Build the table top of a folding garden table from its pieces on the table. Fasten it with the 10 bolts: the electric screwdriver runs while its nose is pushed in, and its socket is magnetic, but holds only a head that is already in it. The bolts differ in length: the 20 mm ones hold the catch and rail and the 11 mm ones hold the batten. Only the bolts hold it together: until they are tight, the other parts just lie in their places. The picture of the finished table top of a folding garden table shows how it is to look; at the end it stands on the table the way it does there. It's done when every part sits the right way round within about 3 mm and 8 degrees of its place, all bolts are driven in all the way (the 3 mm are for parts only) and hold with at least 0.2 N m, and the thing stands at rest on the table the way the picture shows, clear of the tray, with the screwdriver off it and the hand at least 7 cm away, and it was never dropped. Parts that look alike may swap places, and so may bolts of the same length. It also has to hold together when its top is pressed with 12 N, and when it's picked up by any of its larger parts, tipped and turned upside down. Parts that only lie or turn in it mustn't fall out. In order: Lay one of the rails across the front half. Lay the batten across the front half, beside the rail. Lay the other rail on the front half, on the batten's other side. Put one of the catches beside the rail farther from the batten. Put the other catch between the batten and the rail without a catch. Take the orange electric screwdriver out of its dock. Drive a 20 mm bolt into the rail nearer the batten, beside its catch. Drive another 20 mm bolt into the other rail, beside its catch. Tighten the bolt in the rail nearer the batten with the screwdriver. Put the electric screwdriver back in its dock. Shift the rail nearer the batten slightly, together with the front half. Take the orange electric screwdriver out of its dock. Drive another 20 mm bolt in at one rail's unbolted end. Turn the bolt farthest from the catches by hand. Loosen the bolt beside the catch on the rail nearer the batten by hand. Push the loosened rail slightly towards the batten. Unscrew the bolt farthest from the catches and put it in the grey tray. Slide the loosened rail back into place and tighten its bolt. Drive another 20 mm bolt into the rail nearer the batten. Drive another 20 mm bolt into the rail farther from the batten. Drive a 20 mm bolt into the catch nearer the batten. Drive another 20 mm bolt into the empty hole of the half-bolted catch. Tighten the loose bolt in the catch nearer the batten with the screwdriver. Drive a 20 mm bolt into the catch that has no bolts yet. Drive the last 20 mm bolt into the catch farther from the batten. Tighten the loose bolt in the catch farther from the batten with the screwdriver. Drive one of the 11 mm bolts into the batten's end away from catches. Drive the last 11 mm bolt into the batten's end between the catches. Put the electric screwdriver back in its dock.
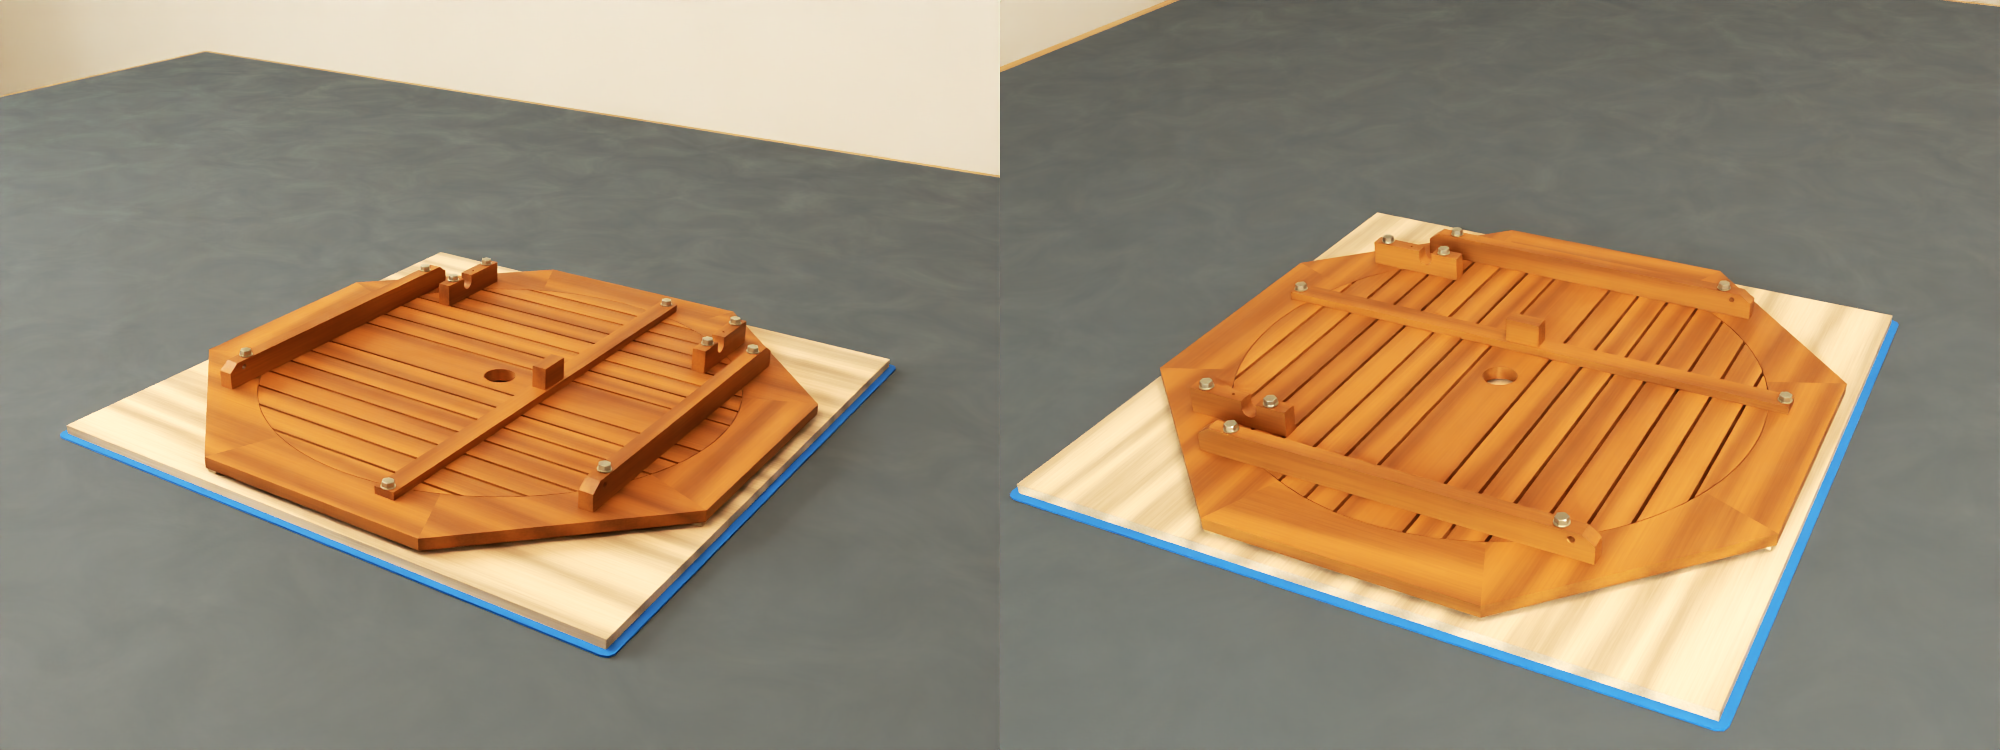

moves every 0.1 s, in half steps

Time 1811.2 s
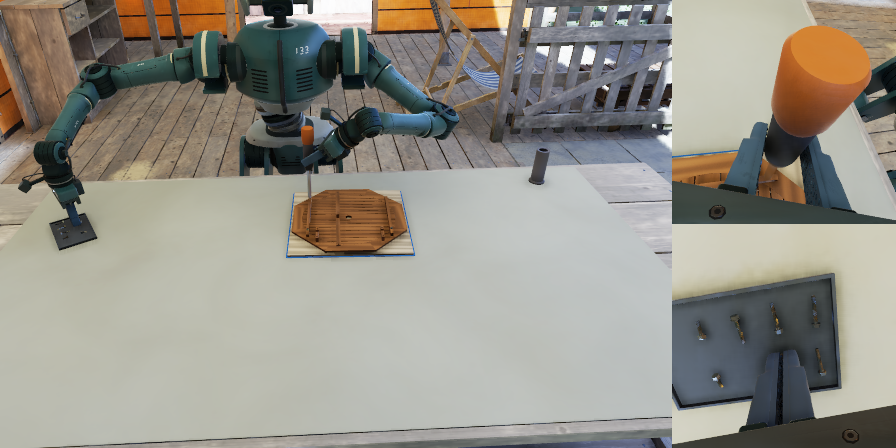C535 R315702549500600500439500579002e326623619 L477663568424560525530499595029e575651603

hold
hold
hold
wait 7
L500500500
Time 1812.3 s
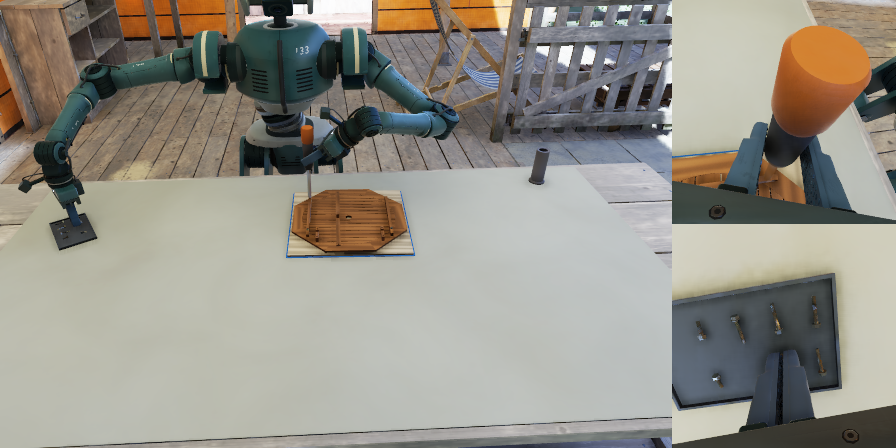C535 R316702549500600500439500579002e326623619 L477663568424561524530499595029e575651602

L500504500
L500508500
L500510500
hold
